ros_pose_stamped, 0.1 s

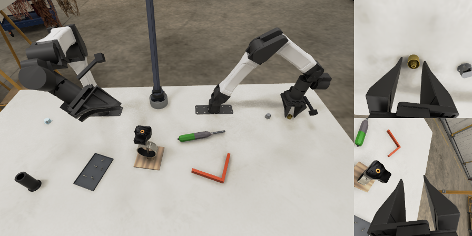R 363 -63 343, 30 80 -52, 50 33 80, 40. L 128 673 17, -1 0 -100, -7 -100 0, 40. Camera 752 130 717, -66 -3 -75, 0 100 -3
right_pose: {position: {x: 0.3627, y: -0.0634, z: 0.3428}, orientation: {x: -0.307, y: -0.814, z: -0.492, w: 0.003}}
right_gripper: {position: 0.0400}
left_pose: {position: {x: 0.1284, y: 0.6735, z: 0.0170}, orientation: {x: 0.999, y: -0.033, z: -0.004, w: 0.001}}
left_gripper: {position: 0.0404}

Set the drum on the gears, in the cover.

right_pose: {position: {x: 0.3628, y: -0.0634, z: 0.3426}, orientation: {x: -0.307, y: -0.815, z: -0.492, w: 0.002}}
left_pose: {position: {x: 0.1284, y: 0.6735, z: 0.0170}, orientation: {x: 0.999, y: -0.033, z: -0.004, w: 0.002}}
left_gripper: {position: 0.0334}
